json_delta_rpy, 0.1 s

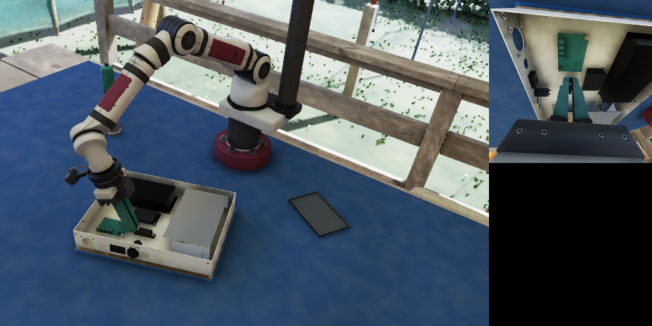R 450 -12 38, -18 23 -95, -93 -36 9, 6. Camera 969 546 768, -71 -39 -58, -54 84 9

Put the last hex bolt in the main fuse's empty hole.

{"arm": {"grip": 0.00}}
